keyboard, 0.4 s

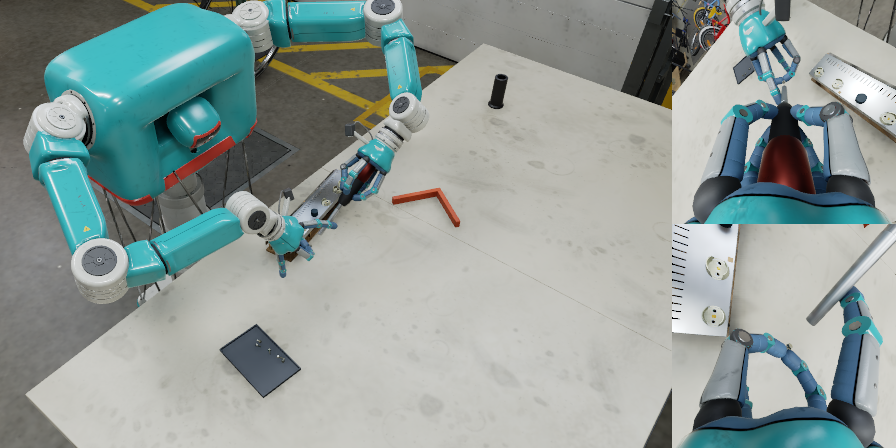R -56 1012 955, 54 79 29, 47 1 -88, 0, tips 0 -6 109, 75 0 122, 0 5 109, -83 0 119. L 35 911 1033, -59 62 -51, -73 -14 67, 23, tips 0 19 121, 18 0 122, 0 -17 122, -18 0 122. Base. Camera 1091, 0 70 71, 100 0 0

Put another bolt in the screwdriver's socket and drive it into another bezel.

L> a2 f2 s2 x15
